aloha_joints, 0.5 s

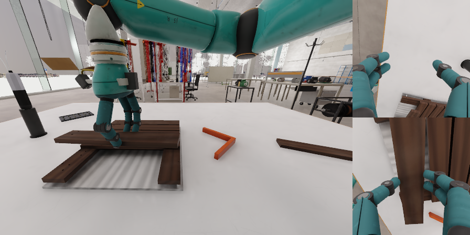R joints 94 45 -64 107 -97 95 -61, 449 -63 102, 0 -1 -100, 79 -62 0, 40, tips 0 -29 144, 12 29 146, -12 29 146. L joints 125 70 -116 68 -61 75 -1, 601 376 168, 0 0 -100, 96 -29 0, 79, tips 0 49 145, 12 -48 147, -12 -48 146. Torso joints 418. Base. Head -30 20. Camera 181 -47 230, 81 -47 -34, -50 -87 0
[2.182, 1.214, -2.031, 1.192, -1.057, 1.300, -0.022, 0.63, 0.000, 0.049, 0.145, 0.012, -0.048, 0.147, -0.012, -0.048, 0.146, 1.637, 0.791, -1.117, 1.872, -1.695, 1.665, -1.068, 0.32, 0.000, -0.029, 0.144, 0.012, 0.029, 0.146, -0.012, 0.029, 0.146, 0.418, 0.000, 0.000, 0.000, -0.524, 0.348]

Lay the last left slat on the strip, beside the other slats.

[2.183, 1.214, -2.031, 1.193, -1.058, 1.300, -0.021, 0.63, 0.000, 0.049, 0.145, 0.012, -0.048, 0.147, -0.012, -0.048, 0.146, 1.577, 0.768, -1.169, 1.859, -1.791, 1.604, -1.063, 0.20, 0.000, 0.001, 0.133, 0.012, 0.005, 0.138, -0.012, 0.005, 0.138, 0.418, 0.000, 0.000, 0.000, -0.523, 0.349]
